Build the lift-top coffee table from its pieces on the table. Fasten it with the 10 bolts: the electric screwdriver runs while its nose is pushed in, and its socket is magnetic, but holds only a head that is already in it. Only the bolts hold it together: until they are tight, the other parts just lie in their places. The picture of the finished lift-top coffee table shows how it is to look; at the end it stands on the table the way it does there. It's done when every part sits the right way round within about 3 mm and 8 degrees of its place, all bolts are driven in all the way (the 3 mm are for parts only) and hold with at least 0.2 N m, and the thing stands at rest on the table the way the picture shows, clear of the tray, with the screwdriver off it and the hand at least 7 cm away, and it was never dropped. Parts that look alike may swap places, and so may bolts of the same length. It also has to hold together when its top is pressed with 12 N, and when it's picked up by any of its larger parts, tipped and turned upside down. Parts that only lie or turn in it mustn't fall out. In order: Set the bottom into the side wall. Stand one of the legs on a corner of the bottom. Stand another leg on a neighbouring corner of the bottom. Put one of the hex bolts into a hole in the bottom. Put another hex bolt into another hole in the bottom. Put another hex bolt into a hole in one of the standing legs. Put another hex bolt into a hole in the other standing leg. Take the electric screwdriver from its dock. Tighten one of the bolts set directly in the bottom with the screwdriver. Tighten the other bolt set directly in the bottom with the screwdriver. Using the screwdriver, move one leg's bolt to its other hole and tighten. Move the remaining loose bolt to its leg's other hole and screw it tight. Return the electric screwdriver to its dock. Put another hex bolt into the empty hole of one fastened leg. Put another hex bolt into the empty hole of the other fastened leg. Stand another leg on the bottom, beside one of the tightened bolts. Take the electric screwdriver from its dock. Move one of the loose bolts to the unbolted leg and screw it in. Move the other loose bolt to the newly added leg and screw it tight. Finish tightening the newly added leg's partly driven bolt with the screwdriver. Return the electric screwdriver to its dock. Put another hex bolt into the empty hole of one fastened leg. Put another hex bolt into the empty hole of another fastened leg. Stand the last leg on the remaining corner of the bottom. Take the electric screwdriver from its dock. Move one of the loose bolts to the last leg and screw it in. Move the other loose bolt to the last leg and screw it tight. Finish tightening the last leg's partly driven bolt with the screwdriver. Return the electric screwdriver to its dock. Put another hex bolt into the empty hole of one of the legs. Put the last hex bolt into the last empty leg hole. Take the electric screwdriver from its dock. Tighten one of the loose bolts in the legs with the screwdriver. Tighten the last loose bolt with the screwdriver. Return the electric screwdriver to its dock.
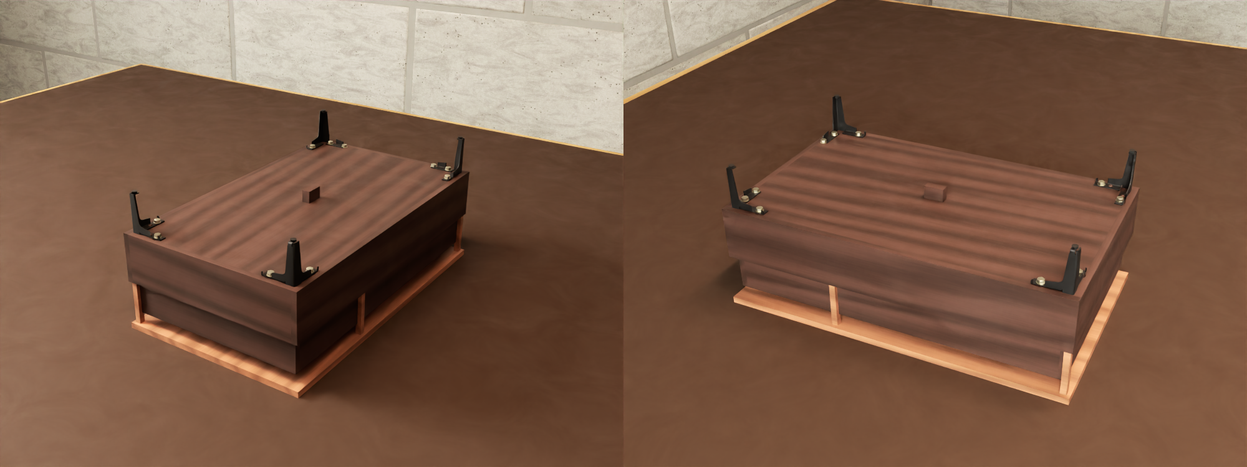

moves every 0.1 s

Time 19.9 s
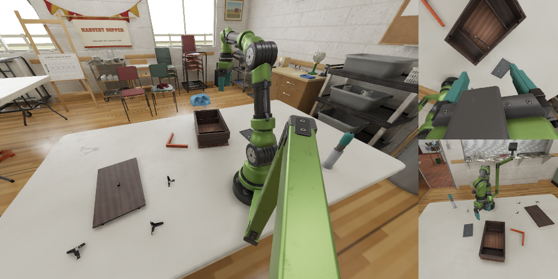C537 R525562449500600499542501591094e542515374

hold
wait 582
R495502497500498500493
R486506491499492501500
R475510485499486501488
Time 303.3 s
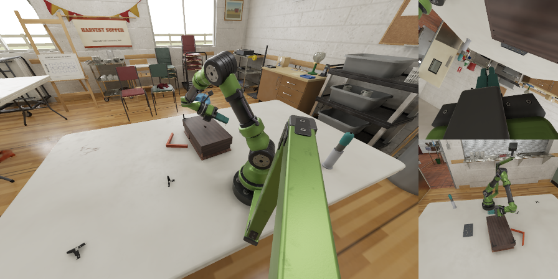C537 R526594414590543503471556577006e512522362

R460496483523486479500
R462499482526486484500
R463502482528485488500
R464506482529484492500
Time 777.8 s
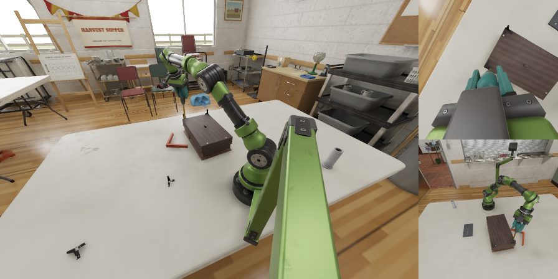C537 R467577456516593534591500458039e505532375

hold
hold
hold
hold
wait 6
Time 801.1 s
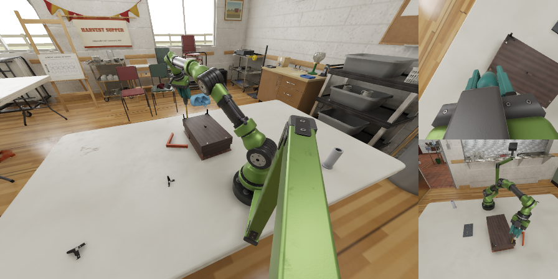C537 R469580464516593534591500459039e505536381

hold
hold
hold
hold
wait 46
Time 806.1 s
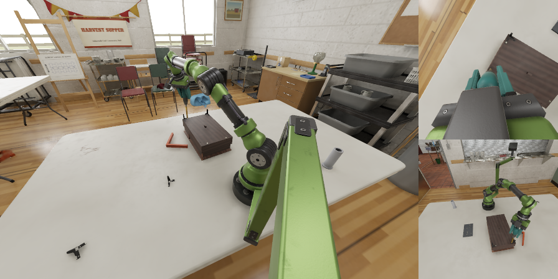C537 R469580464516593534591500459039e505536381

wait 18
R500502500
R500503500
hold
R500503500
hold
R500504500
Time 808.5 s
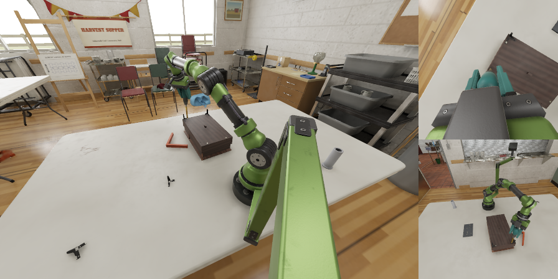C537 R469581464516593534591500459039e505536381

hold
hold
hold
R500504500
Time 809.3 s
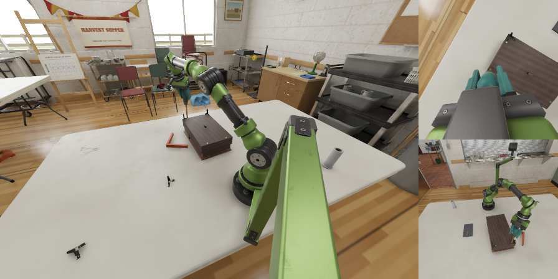C537 R469581464516593534591500459039e505535381

hold
hold
R500505500
hold
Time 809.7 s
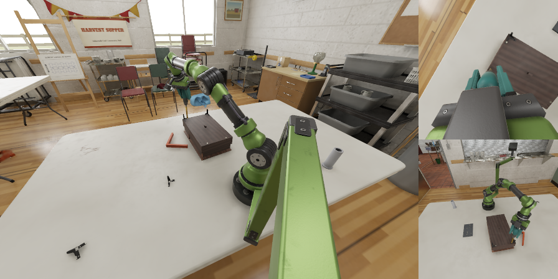C537 R469581463516593535591500459039e505535380

hold
hold
hold
hold
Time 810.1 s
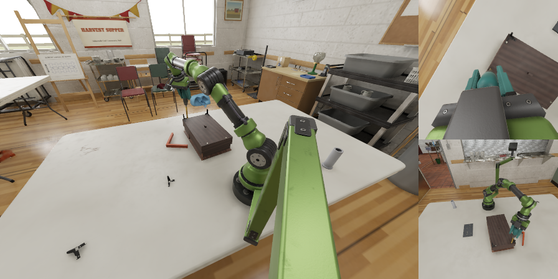C537 R469581463516593535591500459039e505535380

R500505500
hold
hold
hold
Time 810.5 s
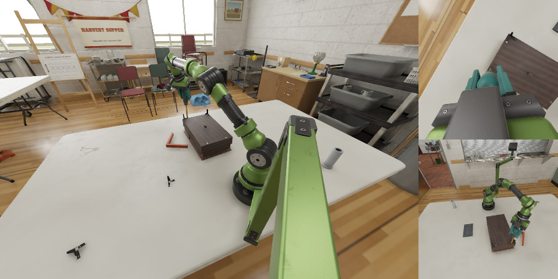C537 R469581463516593535591500459039e505535380

hold
hold
hold
R500505500
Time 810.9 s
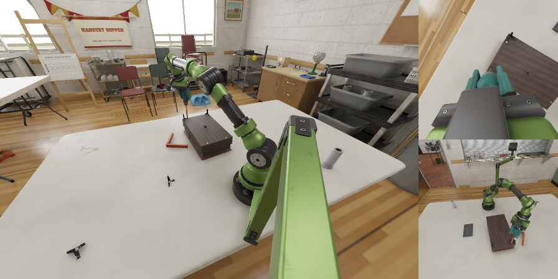C537 R469582463516593535591500459039e505535380

hold
hold
hold
hold
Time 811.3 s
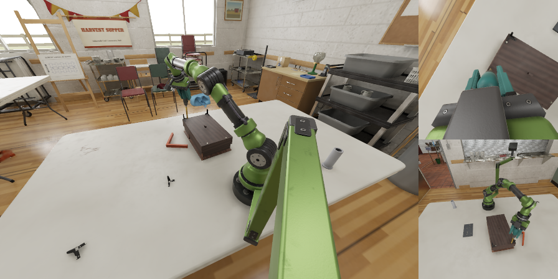C537 R469582463516593535591500459039e505535380

hold
R500505500
hold
hold
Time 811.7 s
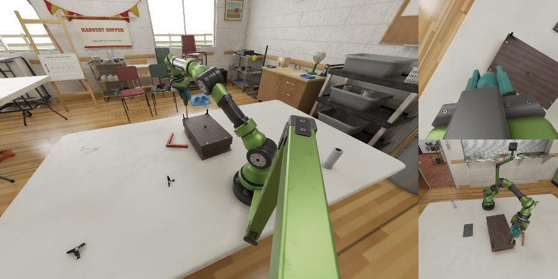C537 R469582463516593535591500459039e505535380

hold
hold
hold
hold
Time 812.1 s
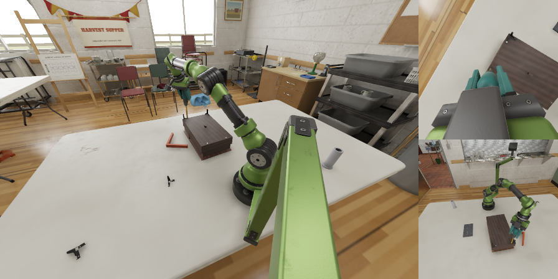C537 R469582463516593535591500459039e505535380

R500505500
hold
hold
hold
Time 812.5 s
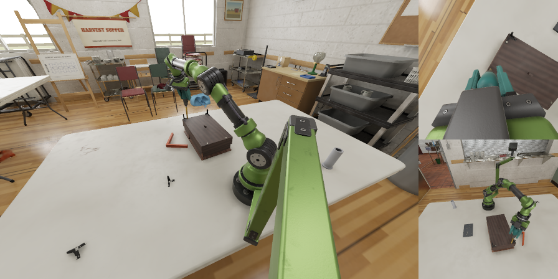C537 R469582463516593535591500459039e505535380

hold
hold
hold
hold
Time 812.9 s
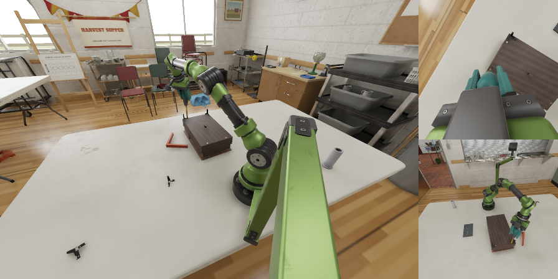C537 R469582464515592535592500460039e505535380

hold
hold
hold
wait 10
R500503500
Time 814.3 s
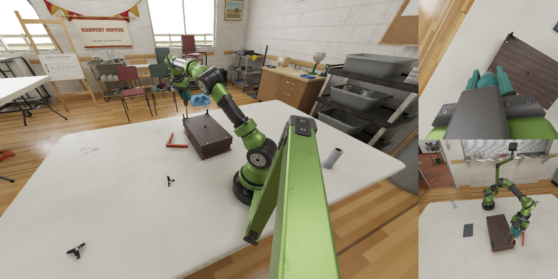C537 R469582463516593535591500459039e505535380

R500501500
R500500500500497500500
R499500501500494500500
R499500501
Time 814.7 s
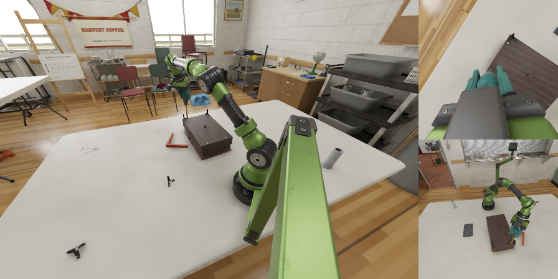C537 R469581464514592535593500463039e505535380

R500500501500501500500
R500499500
R500498500
R500497500
R500496500
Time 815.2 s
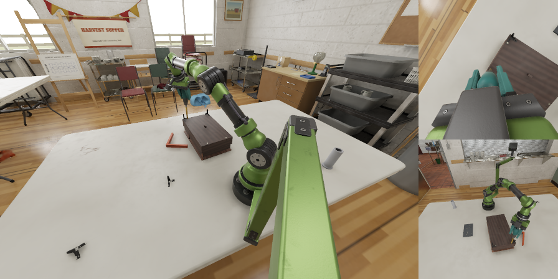C537 R469581464515593535593500462039e505535380

R500495500
R500495500
hold
hold
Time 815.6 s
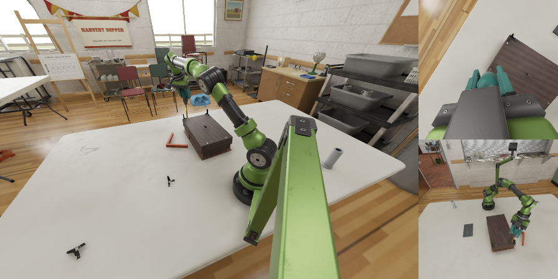C537 R469580464514592535593500462039e505535380

R500499500
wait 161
R500495500
R501485500
R506477500501501500500
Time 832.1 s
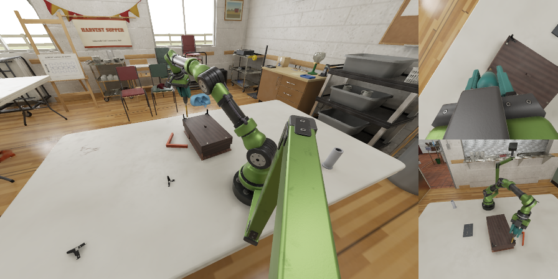C537 R469577464515592535593500462039e505535381

R517475500503502499500
R530477500504503498500
R541480499506504498500
R548482499507505497500
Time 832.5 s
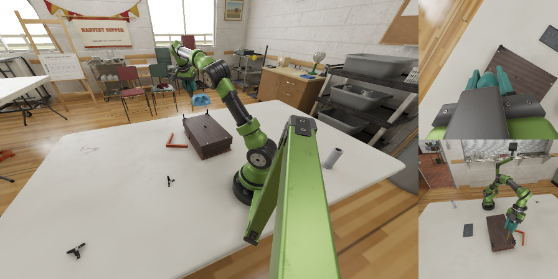C537 R478569464517590539591500459039e511527375

R552484499507506497500e522476474
R553486497507506497500
R553487494506507497500
R553488492505507498500
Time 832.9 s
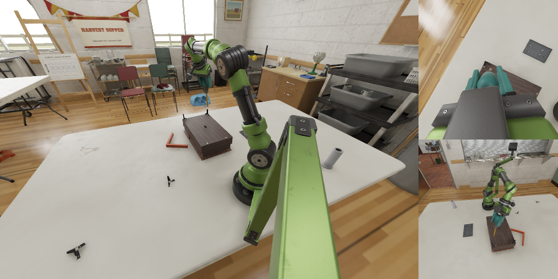C537 R504562462526584547587501451039e522517365

R553490491505507498500
R553491491505507498500
R552491490504507498500
R551492488503507498500
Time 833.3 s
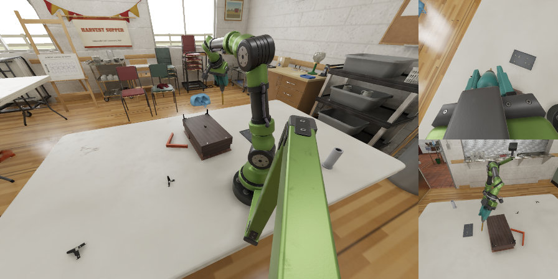C537 R524558459532580550582503443039e535511356

R551493487503507498500
R551494485502507498500
R551495484502507499500
R551497483502507499500
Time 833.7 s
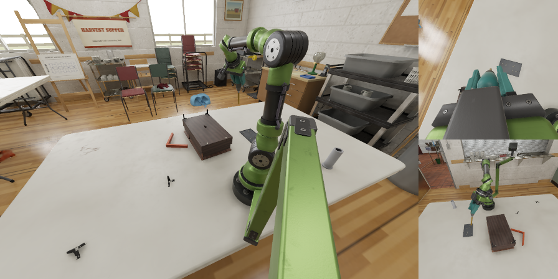C537 R549555452540577550575504434039e551509350

R551498481501507500500
R549498480500507500500
R548498480500507500500
R546499480500507500500
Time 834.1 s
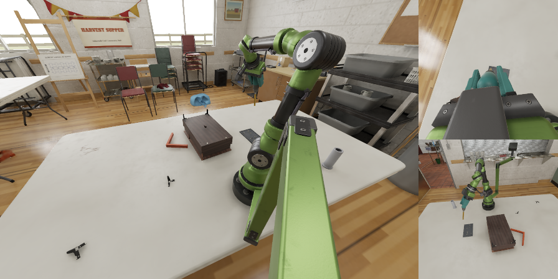C537 R568555444544576547569504428039e566510342

R547501478499506501500
R547501476499506501500e525509479
R546501475498506501500
R545502475498505501500
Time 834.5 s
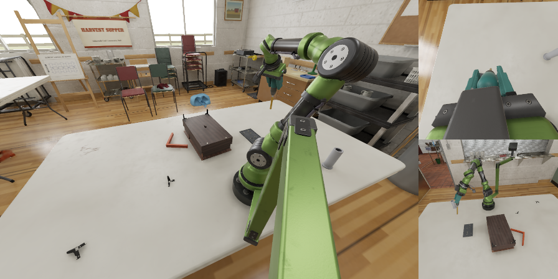C537 R588555434547577542562505422039e576514333

R546503474498505502500
R546504472498505502500e514511479
R546504470497504502500
R545505470497504503500
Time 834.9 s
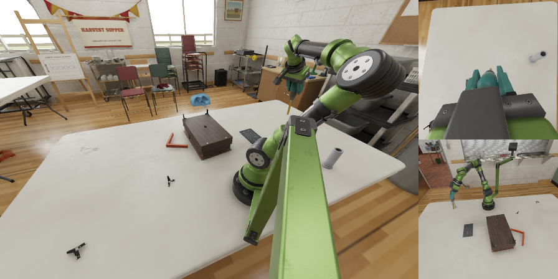C537 R610557421547581536556503417039e582519323

R544506471497504503500e509510483
R543508471496503503500
R542509469496502504500
R540510467496501504500
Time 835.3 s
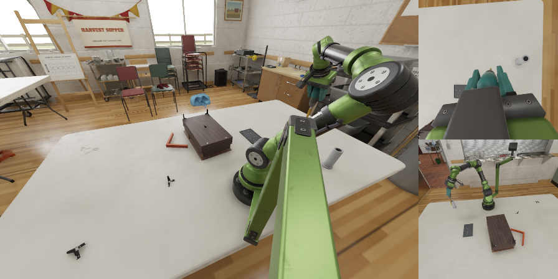C537 R629561408544585529552502415039e585523316

R537511467496501504500e508511485
R536512467496501504500
R536514465497500504500
R535516465497499504500
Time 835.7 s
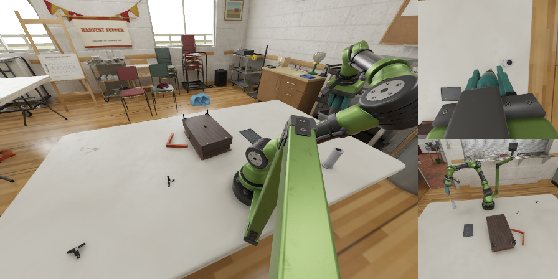C537 R643566395539589524552501414039e589528310

R532517467496499504500
R527517470496499504500e509512492
R521514476498499503500
R515509484499499502500
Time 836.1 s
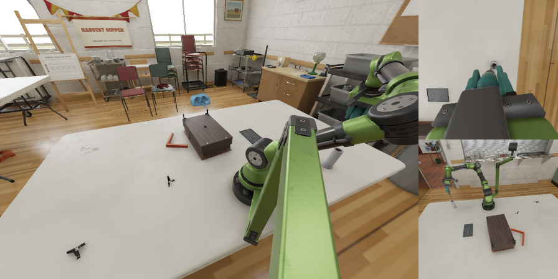C537 R657574380533592521553500415039e592533307

R507503493
R502500498499500500500
R500499500
hold
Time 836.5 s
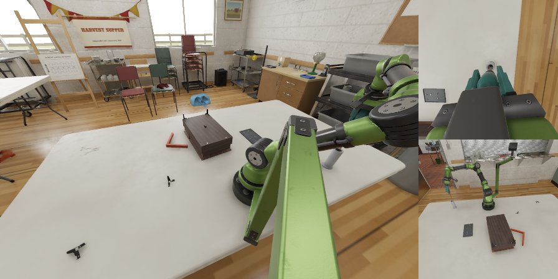C537 R659575378532593520554500416039e593533306

hold
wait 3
R501503501
R504510503
R505518503
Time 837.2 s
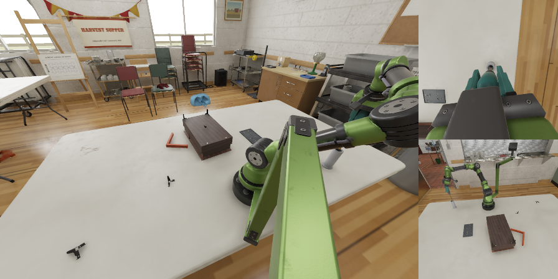C537 R660576378532593520554500416039e594534307

R503523502
R500526500
R499527500
R500526500
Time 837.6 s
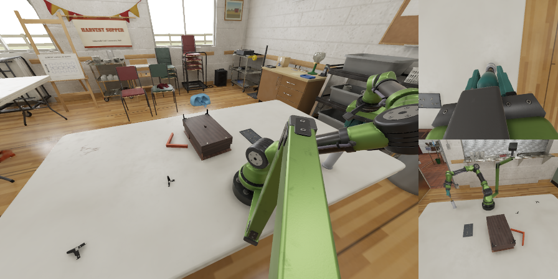C537 R661588379532593520554500416039e596537305

R500526500
R500525500
R500525500
R500522500
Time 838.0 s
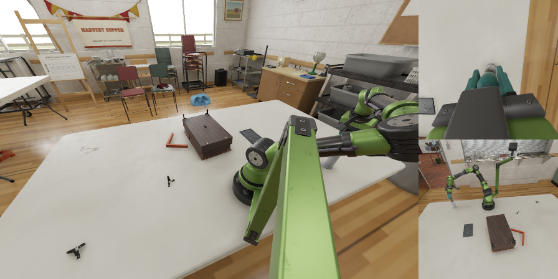C537 R661600379532593520554500416039e599541304

R499516500
R499510499
hold
R500501500500500500531
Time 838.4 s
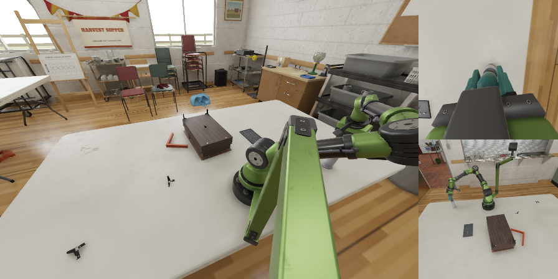C537 R661605379532593520554500416039e600542303

hold
hold
hold
hold
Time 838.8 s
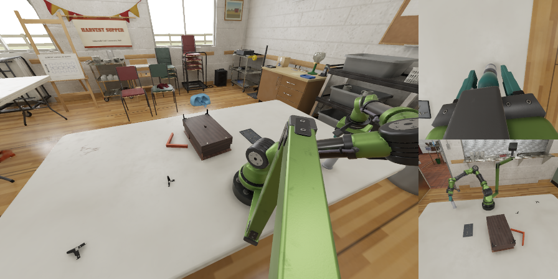C537 R661605379532592520554499416063e600542303

hold
hold
hold
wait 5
Re475455530
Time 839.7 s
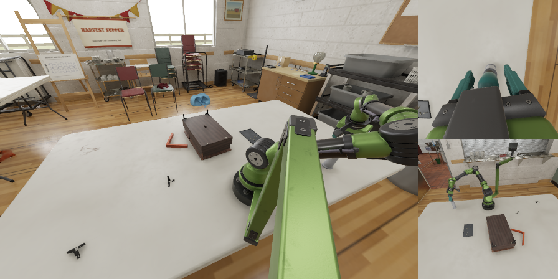C537 R661605379532593520554500416070e600542303

hold
hold
hold
hold
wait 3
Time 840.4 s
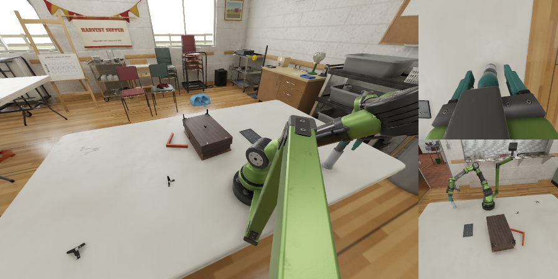C537 R661605379532593520554500416070e593531311

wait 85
R500499500
R496491498
R492480495
R490473494
